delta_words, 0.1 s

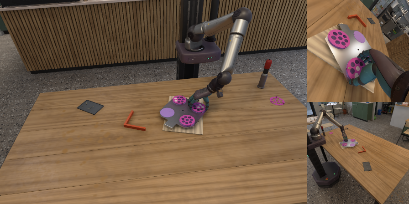R 236 836 977, -1 100 3, -99 -2 11, 78, tips 15 1 125, 21 94 126, 4 95 125, -12 91 121, -28 92 108. Base. Camera 877, -3 62 78, 100 4 0

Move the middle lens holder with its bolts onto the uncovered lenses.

R right 0 close 17t499505500i500498500m500497500r500499501l500500500 B500500500
